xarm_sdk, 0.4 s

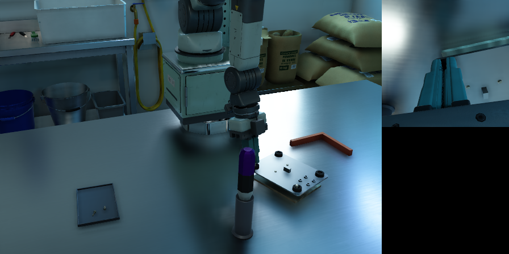R 363 -19 817, 22 7 -97, -30 95 0, 6. Camera 1160 -483 1364, -84 30 -44, 34 94 -1
arm.set_servo_cartesian([363.2, -18.7, 816.6, 179.9, 13.6, -162.6])
arm.set_gripper_position(56)

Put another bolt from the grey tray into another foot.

arm.set_servo_cartesian([363.5, -17.3, 816.5, 179.8, 13.6, -162.6])
arm.set_gripper_position(173)
